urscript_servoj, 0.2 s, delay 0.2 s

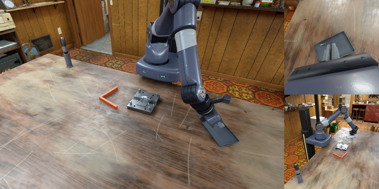R joints -34 61 76 57 54 -124, 410 421 812, -32 60 -74, 88 48 0, 6. Torso joints 490. Base. Camera 984 309 1318, -73 -32 -60, -41 91 2
servoj([-0.5992, 1.0718, 1.3323, 0.9938, 0.9339, -2.1723])
rq_move(241)
set_torso([0.490])
set_base([0.000, 0.000, 0.0000])

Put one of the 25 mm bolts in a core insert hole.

servoj([-0.5660, 0.8351, 1.5886, 0.7107, 0.8102, -2.0058])
rq_move(254)
